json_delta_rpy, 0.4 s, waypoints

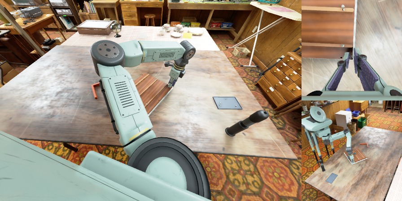R 748 53 798, 4 14 -99, 96 -29 0, 12. Base. Head 19 53. Camera 226 24 1288, 56 19 -80, 32 -95 0

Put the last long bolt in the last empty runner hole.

{"arm": {"position": {"x": -2.8, "y": -8.1, "z": 0.9}, "rotation": {"roll": 26.8, "pitch": -7.8, "yaw": -2.8}}}
